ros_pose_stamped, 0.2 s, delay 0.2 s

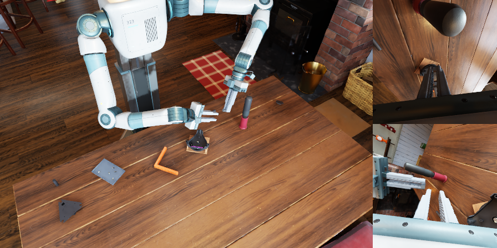R 548 173 188, -2 86 -51, 27 -49 -83, 22. L 541 257 193, 25 -45 -86, 97 6 25, 9. Base. Camera 1318 -409 1220, -58 31 -75, 49 87 -2
right_pose: {position: {x: 0.5475, y: 0.1726, z: 0.1878}, orientation: {x: -0.862, y: -0.121, z: -0.059, w: 0.489}}
right_gripper: {position: 0.0218}
left_pose: {position: {x: 0.5414, y: 0.2570, z: 0.1930}, orientation: {x: 0.681, y: 0.681, z: -0.073, w: 0.258}}
left_gripper: {position: 0.0087}
base: {forward: 0.0000, left: 0.0000, turn_left: 0.000}

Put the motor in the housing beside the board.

right_pose: {position: {x: 0.5473, y: 0.1726, z: 0.1877}, orientation: {x: -0.862, y: -0.121, z: -0.059, w: 0.490}}
left_pose: {position: {x: 0.5423, y: 0.2287, z: 0.1640}, orientation: {x: 0.644, y: 0.705, z: -0.092, w: 0.281}}
left_gripper: {position: 0.0000}
base: {forward: 0.0000, left: -0.0001, turn_left: 0.000}
